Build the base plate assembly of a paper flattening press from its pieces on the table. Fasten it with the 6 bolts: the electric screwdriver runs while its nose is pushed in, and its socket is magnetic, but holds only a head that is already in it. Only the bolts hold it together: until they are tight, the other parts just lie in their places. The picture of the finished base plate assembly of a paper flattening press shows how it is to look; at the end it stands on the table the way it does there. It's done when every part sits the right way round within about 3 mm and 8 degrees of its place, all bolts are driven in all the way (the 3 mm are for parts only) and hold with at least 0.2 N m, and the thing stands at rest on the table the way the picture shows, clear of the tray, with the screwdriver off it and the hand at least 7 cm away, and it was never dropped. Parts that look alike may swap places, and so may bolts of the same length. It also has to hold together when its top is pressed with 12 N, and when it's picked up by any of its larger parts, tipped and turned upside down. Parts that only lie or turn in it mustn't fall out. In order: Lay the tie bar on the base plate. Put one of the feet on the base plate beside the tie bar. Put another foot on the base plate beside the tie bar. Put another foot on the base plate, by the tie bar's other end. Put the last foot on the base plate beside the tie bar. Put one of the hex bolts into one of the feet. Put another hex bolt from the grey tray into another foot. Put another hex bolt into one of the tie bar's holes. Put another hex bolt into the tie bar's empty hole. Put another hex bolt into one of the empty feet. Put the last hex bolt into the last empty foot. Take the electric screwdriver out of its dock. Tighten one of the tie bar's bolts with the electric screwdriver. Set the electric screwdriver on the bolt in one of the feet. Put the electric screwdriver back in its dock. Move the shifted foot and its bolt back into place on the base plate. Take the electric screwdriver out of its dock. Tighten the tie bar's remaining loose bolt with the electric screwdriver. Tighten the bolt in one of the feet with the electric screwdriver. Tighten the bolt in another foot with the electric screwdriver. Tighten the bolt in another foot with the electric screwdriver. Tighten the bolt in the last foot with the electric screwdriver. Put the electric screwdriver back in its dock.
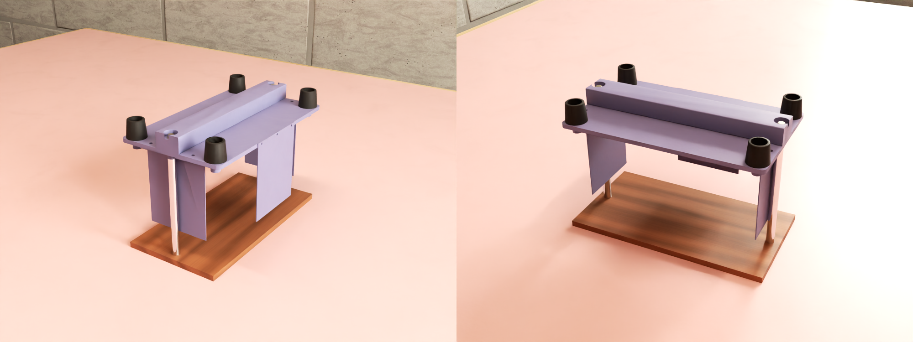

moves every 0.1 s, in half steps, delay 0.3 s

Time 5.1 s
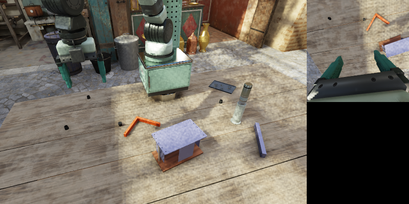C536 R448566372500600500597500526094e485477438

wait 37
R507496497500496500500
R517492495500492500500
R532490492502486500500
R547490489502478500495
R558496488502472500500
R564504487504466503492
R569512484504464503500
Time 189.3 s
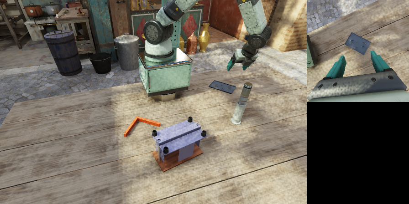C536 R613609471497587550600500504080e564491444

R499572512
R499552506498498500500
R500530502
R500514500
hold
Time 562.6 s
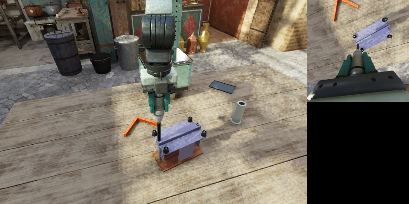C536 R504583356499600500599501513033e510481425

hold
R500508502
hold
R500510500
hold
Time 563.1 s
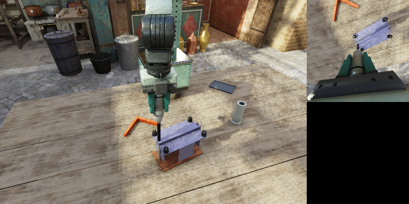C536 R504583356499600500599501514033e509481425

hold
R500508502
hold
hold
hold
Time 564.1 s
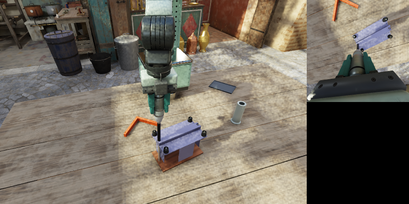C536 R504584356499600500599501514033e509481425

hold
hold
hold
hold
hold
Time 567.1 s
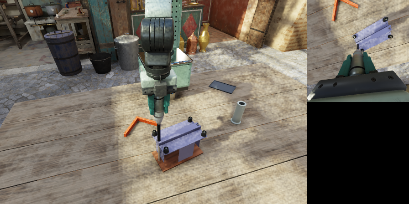C536 R504585356500600500599500513033e509482424

hold
hold
hold
hold
hold
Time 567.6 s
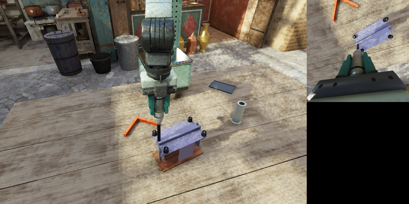C536 R504585356500600500599500513033e509482424

R502510502
hold
hold
hold
hold
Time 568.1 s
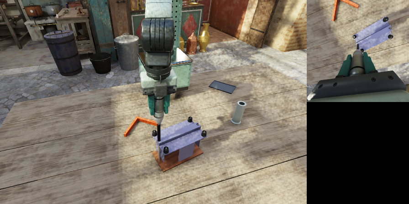C536 R504585356500600500599500514033e509482424

hold
hold
hold
hold
hold
hold
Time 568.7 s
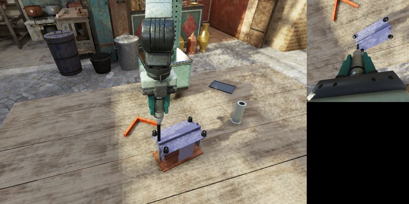C536 R504585356500600500599500514033e509482424

hold
hold
hold
hold
hold
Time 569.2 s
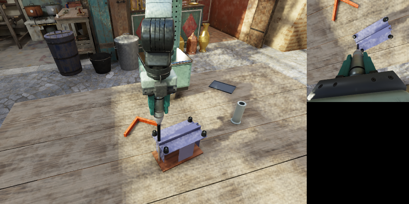C536 R504585356500600500599500514033e509482424

hold
hold
hold
hold
hold
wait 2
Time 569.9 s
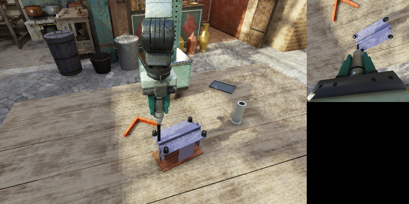C536 R504585356500600500599500514033e509482424

hold
hold
hold
hold
hold
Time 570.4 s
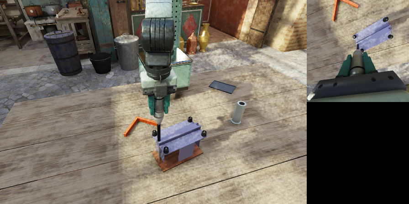C536 R504585356500600500599500514033e509482424

hold
hold
hold
hold
hold
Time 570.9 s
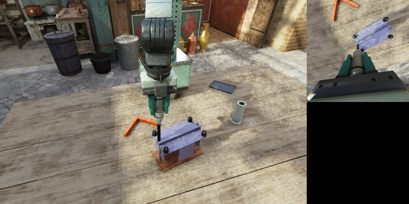C536 R504585356500600500599500513033e509482424

hold
hold
hold
hold
hold
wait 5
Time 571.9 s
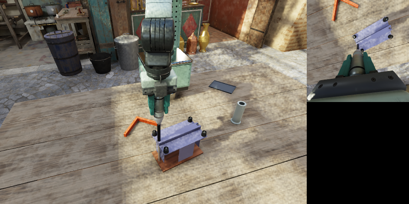C536 R504585356500600500599500513033e509482424

hold
R502508502
R502504502
R502496502
R502488502
R500480502
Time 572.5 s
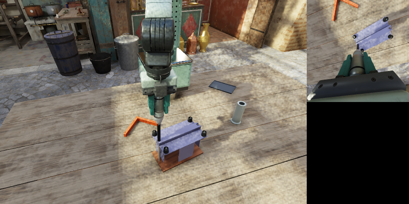C536 R504585356500600500599500513033e509482424

R498470508
R494470517
R486484536
R482496547
R486506540
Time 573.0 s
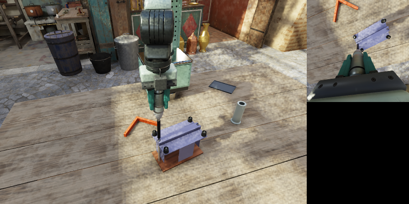C536 R504580357500600500599500514033e509480427

R493510525
R498508512
R499502504
hold
hold
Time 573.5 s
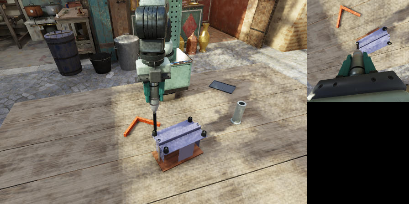C536 R501581367500600500599500513033e508476433

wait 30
R498498500
R498500500
R498504500
R496506497
R496506497
R498504500
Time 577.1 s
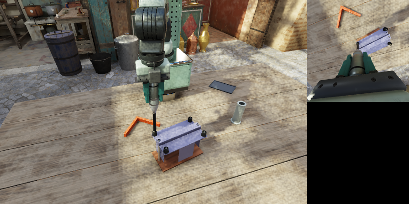C536 R501581367500600500599500514033e508476433

R500502502
R500498500
hold
hold
hold
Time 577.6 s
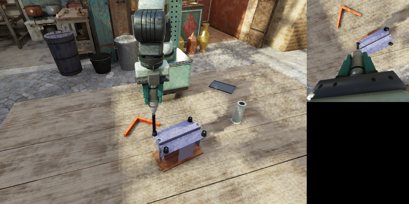C536 R500582366500600500599500514033e507477432

hold
hold
R500500500
R500506500
R500510502
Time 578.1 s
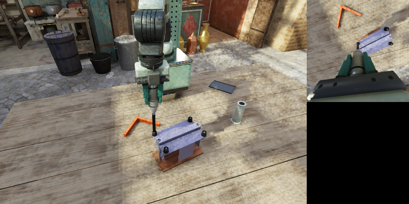C536 R500582366500600500599500513033e508477432

R502510502
hold
hold
hold
R500508502
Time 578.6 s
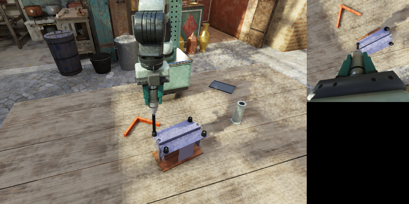C536 R500583366500600500599500514033e508477432

hold
hold
R500508502
hold
hold
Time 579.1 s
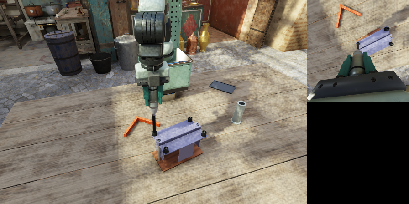C536 R500584366500600500599500514033e508477432

R500508500
hold
R500508502
R500508502
hold
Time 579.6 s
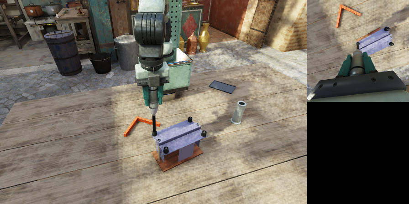C536 R500584366500600500599500514033e507477432

R500508502
hold
R500508502
hold
R500510502
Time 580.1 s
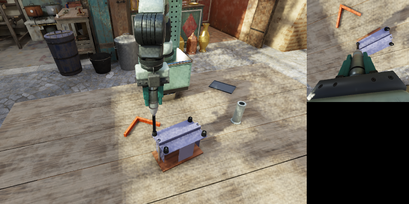C536 R500584366500600500599500514033e507477432

hold
hold
hold
hold
hold
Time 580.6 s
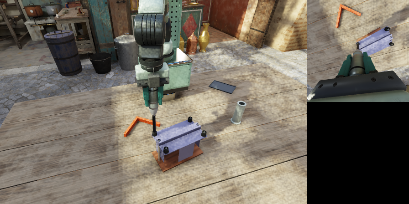C536 R500585366500600500599500514033e507477431

hold
hold
hold
hold
hold
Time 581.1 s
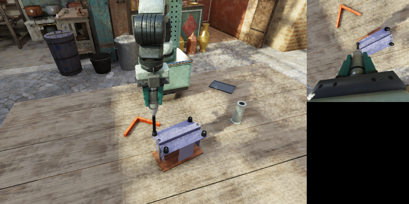C536 R500585366500600500599500514033e507477431

hold
R500508502
R500510502
hold
hold
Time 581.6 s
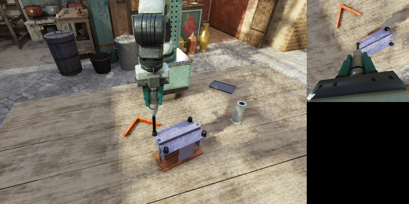C536 R500585366500600500599500514033e507477431

hold
hold
hold
hold
R500510502
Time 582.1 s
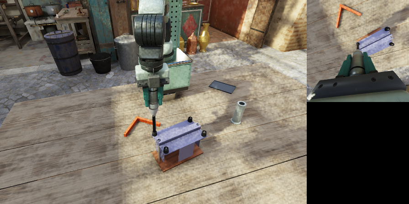C536 R500585366500600500599500514033e507477431

hold
hold
hold
hold
hold
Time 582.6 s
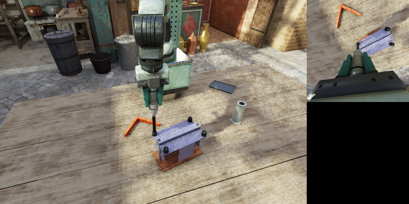C536 R500585366500600500599500514033e507477431

hold
hold
hold
hold
hold
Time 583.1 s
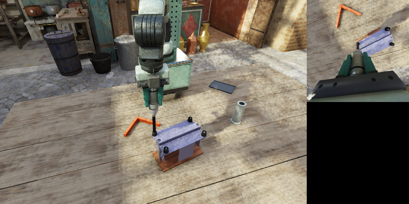C536 R500585366500600500599500514033e507477431

R500508502
hold
R500510502
hold
hold
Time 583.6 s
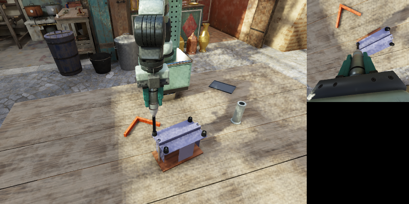C536 R500585366500600500599500514033e507477431

hold
hold
hold
R500510502
hold
